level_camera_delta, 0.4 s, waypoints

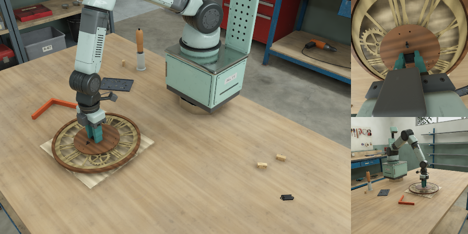R -270 745 837, 0 100 0, -76 0 65, 28. Camera 791, 1 62 79, 100 -2 0

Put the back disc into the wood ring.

R501502500500500500472
